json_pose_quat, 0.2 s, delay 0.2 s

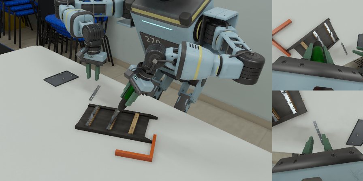R 454 -124 863, 0 -1 -100, 36 -93 0, 30. L 547 153 908, 20 -37 -91, -36 -89 29, 31. Base. Camera 1243 707 1461, -70 -51 -50, -63 77 8
{"right": {"position": [0.454, -0.124, 0.863], "rotation": [0.002, 0.983, 0.182, -0.002], "gripper": 0.030}, "left": {"position": [0.547, 0.153, 0.908], "rotation": [0.172, 0.962, -0.163, 0.134], "gripper": 0.031}, "base": [0.000, 0.000, 0.000]}

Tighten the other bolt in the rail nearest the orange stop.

{"right": {"position": [0.455, -0.124, 0.862], "rotation": [0.002, 0.983, 0.182, -0.003]}, "left": {"position": [0.546, 0.152, 0.900], "rotation": [0.175, 0.961, -0.163, 0.137], "gripper": 0.000}}
